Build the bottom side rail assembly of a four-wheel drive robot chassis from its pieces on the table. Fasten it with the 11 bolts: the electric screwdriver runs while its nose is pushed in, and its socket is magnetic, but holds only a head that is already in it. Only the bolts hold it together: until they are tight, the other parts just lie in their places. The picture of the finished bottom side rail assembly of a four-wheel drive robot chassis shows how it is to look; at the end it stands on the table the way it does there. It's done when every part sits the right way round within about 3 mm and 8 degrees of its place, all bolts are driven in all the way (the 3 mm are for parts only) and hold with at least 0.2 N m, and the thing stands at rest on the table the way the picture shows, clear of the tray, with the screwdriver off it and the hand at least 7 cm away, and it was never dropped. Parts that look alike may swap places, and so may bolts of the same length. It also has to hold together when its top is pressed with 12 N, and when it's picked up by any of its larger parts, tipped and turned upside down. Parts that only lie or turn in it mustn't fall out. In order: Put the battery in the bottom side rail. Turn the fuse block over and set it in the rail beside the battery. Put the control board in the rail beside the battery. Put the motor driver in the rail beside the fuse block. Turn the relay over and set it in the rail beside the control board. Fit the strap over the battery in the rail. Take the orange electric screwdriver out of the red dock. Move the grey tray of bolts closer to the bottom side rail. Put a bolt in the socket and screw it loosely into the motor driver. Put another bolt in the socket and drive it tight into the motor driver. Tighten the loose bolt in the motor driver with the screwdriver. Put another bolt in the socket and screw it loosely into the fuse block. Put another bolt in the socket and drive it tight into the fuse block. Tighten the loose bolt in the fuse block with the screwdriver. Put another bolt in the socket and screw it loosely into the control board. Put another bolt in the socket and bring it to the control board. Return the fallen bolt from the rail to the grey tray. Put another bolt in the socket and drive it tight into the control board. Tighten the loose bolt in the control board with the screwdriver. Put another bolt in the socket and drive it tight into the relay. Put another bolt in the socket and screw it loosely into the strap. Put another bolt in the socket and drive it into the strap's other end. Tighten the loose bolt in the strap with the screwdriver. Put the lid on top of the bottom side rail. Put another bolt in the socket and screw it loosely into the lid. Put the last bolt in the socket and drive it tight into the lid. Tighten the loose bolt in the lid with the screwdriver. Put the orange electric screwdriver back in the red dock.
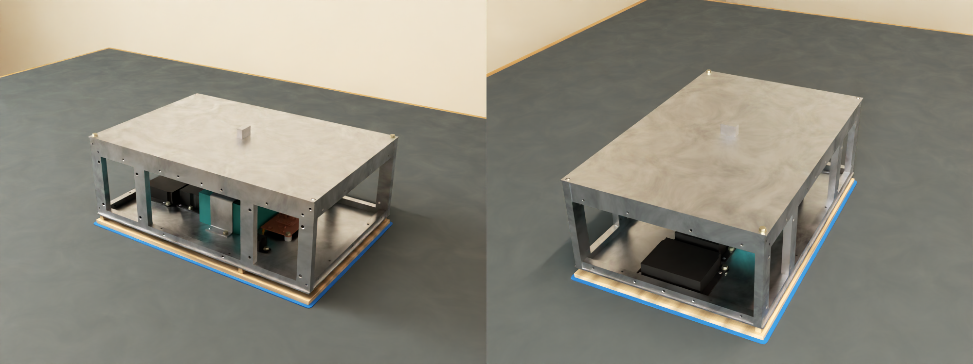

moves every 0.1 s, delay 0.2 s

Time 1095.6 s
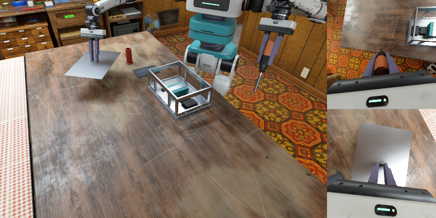C540 R403655541495594466401501515018e444587630 L605616466482592464431514571034e680580523

R549498487501492499500 Le499504499
R549493485500492499500e500494497
R550497486501491499500
R549495484500491499500
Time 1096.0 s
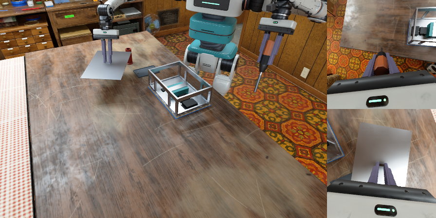C540 R425654535499594467400500503018e444586631 L605616466482592464431514571034e680581523

R549497485500492499500
R549496486500492500500
R549495486500492500500e502495485
R550495486500492499500
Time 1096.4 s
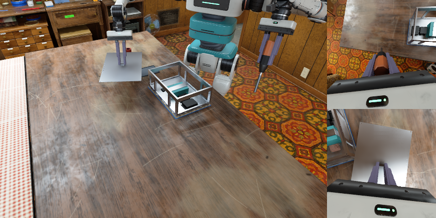C540 R446652528504594467400501491018e445586626 L605616466482592464431514571034e680581523

R549497485499492499500
R548498485499491500500
R549497485500491500500
R549497484500492500500e509496472
